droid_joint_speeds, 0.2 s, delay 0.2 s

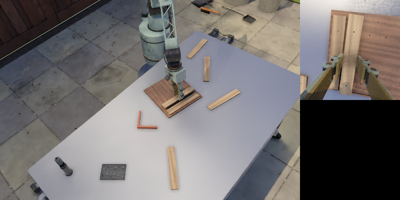R joints 104 38 109 7 27 57, -133 -742 57, 3 -11 -99, -22 97 -11, 41. Torso joints 10. Base. Camera -580 -1758 1404, 15 61 -78, 93 -36 -10

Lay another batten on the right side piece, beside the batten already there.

[0.00, 0.02, 0.02, 0.01, -0.03, -0.01, 0.86, 0.000, 0.000, 0.000, 0.00]
